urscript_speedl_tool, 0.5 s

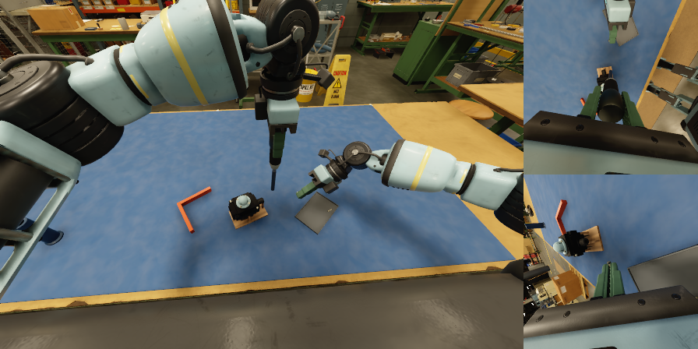R 132 494 328, -68 72 -15, 64 69 34, 2. L 33 260 303, 1 100 0, 7 0 -100, 35. Base. Head -4 50. Camera 1341, 0 77 64, 100 0 0

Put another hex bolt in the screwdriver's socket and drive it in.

speedl(in_tool([0.012, -0.062, 0.017, 0.49, 0.27, -1.11]), a=5) # right
rq_move(255) # right
speedl(in_tool([0.000, 0.000, 0.000, 0.00, 0.00, 0.00]), a=5) # left
rq_move(255) # left
set_base([0.000, 0.000, 0.000])
set_head([0.00, 0.00])
